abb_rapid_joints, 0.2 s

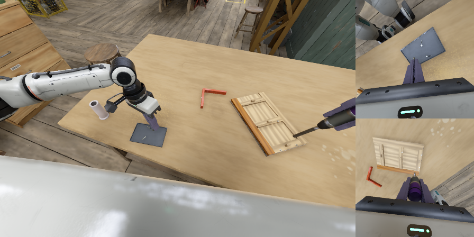R joints 62 80 -40 110 -80 106 98, 383 -389 238, 5 16 -99, -92 -38 -11, 29. L joints 69 47 -80 113 82 -81 35, 392 143 58, -6 -19 -98, 48 86 -20, 2. Torso joints 331. Base. Camera 140 10 527, 54 8 -84, 14 -99 0
T_ROB_R: MoveAbsJ [61.6,79.6,-39.7,109.5,-79.9,105.7,97.6], vmax, fine, tool0;
T_ROB_R: g_MoveTo 29.4;
T_ROB_L: MoveAbsJ [68.7,47.3,-80.4,113.1,82.4,-81.2,35.0], vmax, fine, tool0;
T_ROB_L: g_MoveTo 1.9;
Set_torso [331.4];
Set_base [0.0,0.0,0.0];

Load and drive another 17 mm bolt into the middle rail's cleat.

T_ROB_R: MoveAbsJ [59.4,80.8,-38.5,111.4,-76.0,100.4,85.3], vmax, fine, tool0;
T_ROB_R: g_MoveTo 0.0;
T_ROB_L: MoveAbsJ [67.2,43.7,-78.2,109.6,85.8,-77.8,49.3], vmax, fine, tool0;
T_ROB_L: g_MoveTo 0.5;
